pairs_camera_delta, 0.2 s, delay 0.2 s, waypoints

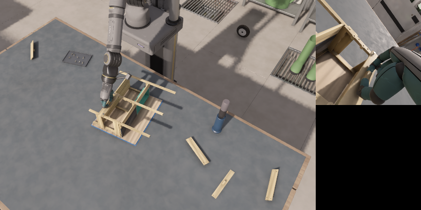R -227 -4 1264, -1 59 81, -42 73 -53, 5, tips 15 27 91, 15 52 91, 5 38 53. Base. Camera 1138, 1 -59 -81

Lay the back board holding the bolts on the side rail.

position x=+0 y=+1 z=+0 rotation rx=+0.0 ry=+0.0 rz=+0.7 grip=+3 thumb thumb_x=+0 thumb_y=-3 thumb_z=+0 index index_x=+0 index_y=+2 index_z=+0 middle middle_x=+0 middle_y=-1 middle_z=+1 | base forward=-1 left=+1 turn_left=+0.0
